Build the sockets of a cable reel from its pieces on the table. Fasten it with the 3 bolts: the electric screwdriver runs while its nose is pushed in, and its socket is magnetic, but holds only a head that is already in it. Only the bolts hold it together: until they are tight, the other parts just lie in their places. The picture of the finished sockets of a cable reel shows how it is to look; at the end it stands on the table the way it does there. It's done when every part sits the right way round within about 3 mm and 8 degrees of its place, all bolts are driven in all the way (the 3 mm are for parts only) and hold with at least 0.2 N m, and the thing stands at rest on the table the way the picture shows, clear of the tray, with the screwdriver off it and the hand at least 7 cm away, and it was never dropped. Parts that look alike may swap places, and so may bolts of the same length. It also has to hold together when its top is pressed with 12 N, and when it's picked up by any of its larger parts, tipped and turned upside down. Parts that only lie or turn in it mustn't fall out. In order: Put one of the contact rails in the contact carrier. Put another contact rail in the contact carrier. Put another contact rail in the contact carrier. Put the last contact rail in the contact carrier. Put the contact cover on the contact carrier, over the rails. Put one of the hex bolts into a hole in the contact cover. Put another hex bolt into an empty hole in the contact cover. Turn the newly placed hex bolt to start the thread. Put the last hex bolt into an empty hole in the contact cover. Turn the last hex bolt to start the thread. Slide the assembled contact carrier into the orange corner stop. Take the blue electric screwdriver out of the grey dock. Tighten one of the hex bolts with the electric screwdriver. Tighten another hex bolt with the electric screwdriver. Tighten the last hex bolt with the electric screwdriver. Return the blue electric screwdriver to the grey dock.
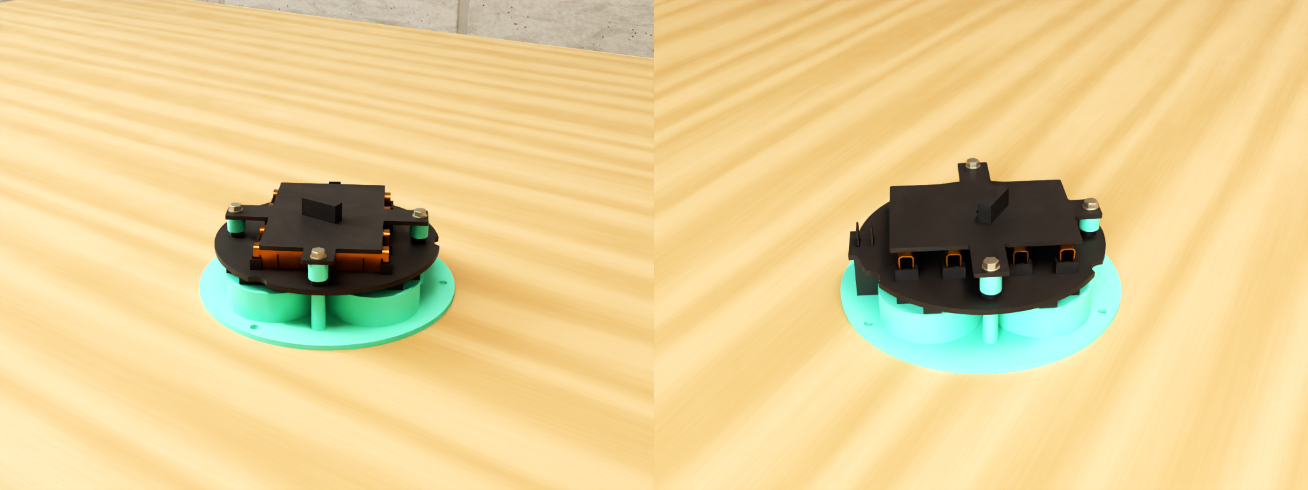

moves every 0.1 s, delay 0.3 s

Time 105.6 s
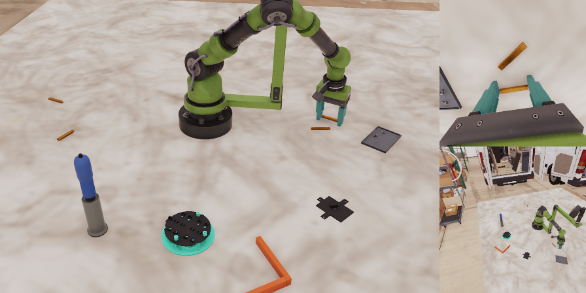C536 R586698550506599509415500553059e532592512

R486494464492504505500
R483498458491505507500
R481498456489505508500
R479498456487506510500
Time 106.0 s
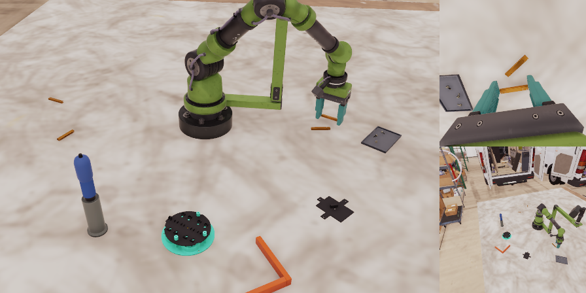C536 R583693542502600502417501556059e527588513

R477497457485507512500
R474496459483509514500e506501505
R471496462481510517500e511508499
R469496466480511520500e516515492
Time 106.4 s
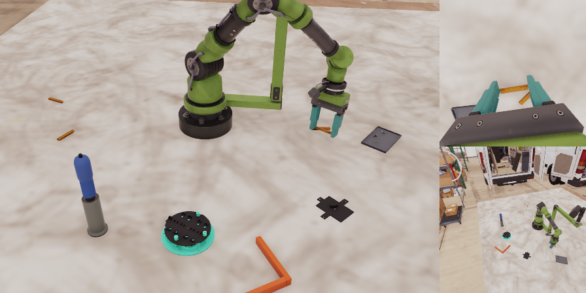C536 R574692523489598486422500563059e524585514

R468496470480511522500e520521489
R468496476480512523500e522526488
R469496484481512524500e525530489
R472496490483511523500e524531492
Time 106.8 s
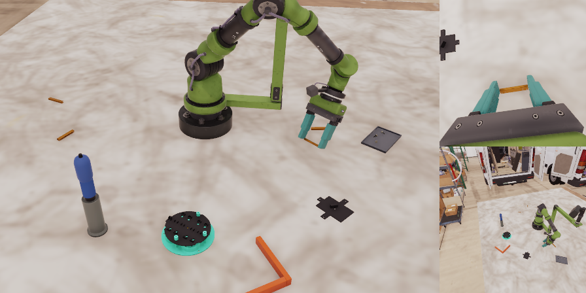C536 R563690509465588467431500572059e527588514

R475497494485510522500e522529495
R479500495488509519500e518527495
R484506495492506514500e513525493
R490510496496504509500e508521492
